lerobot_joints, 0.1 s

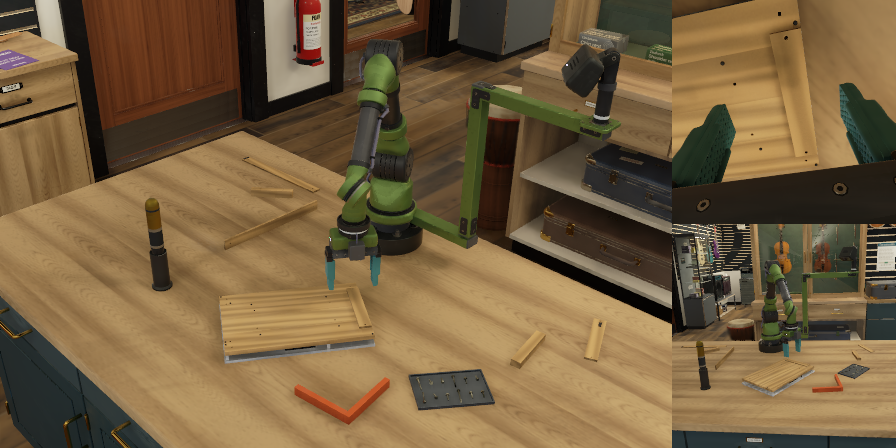R joints -24 14 4 122 -15 51 -40, 299 158 89, 1 0 -100, -82 57 0, 85. Camera 1329 1145 1051, -61 -61 -50, -71 70 0
{"j1.pos": -24.2, "j2.pos": 14.0, "j3.pos": 4.1, "j4.pos": 122.0, "j5.pos": -15.0, "j6.pos": 50.9, "j7.pos": -39.6, "grip.pos": 91}

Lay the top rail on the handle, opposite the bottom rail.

{"j1.pos": -22.3, "j2.pos": 10.6, "j3.pos": 3.6, "j4.pos": 122.9, "j5.pos": -15.4, "j6.pos": 53.9, "j7.pos": -43.3, "grip.pos": 100}
